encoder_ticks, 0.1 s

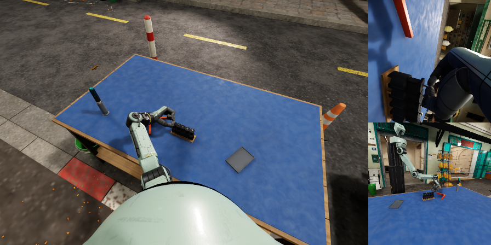R joints -20 28 65 -63 -83 14, 694 -9 101, -18 -82 -55, 98 -21 0, 0, tips 22 45 129, 25 67 131, 8 52 87, -13 49 77. Torso joints 649. Base. Camera 104 -7 862, 61 -6 -79, -10 -100 0
1820,2367,2788,1326,1108,2209,0,22,45,129,25,67,131,8,52,87,-13,49,77,649,0,0,2048

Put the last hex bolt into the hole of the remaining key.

1820,2367,2782,1325,1111,2214,0,22,46,128,25,65,130,7,52,87,-13,49,78,649,0,0,2048
